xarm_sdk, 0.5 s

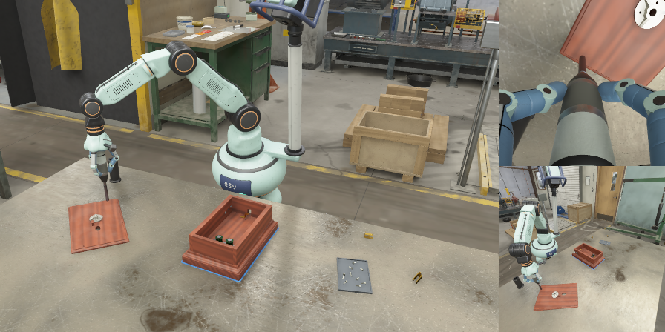R 424 -358 142, 0 2 -100, 71 -71 -2, 29, tips 0 -24 145, 21 13 145, -17 9 144. Base. Camera 1560 698 907, -82 -34 -45, -39 92 2
arm.set_servo_cartesian([424.0, -358.2, 141.6, -179.1, -0.5, 44.9])
arm.set_gripper_position(174)
arm.move_thumb(0.0, -23.8, 144.8)
arm.move_index(20.7, 13.2, 144.6)
arm.move_middle(-16.8, 9.5, 143.7)
base.move(0.0, 0.0, 0.0)

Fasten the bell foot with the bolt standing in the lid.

arm.set_servo_cartesian([422.6, -363.3, 163.5, -179.2, -0.4, 44.9])
arm.set_gripper_position(84)
arm.move_thumb(0.0, -6.3, 136.7)
arm.move_index(-1.8, -1.6, 131.5)
arm.move_middle(2.4, -1.1, 131.9)
